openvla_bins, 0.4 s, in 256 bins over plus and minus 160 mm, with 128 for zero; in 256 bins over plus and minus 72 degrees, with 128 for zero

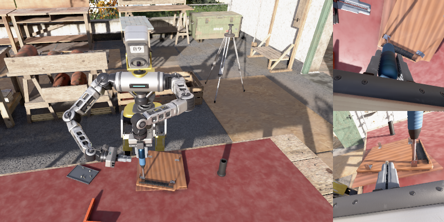R -206 267 1307, 98 15 12, 2 53 -85, 2. L -124 221 1190, 1 84 54, 100 -3 3, 32. Base. Camera 1005, 0 -85 -53

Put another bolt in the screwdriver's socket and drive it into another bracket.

128 128 128 128 128 128 1 128 125 127 128 127 127 52 128 128 128
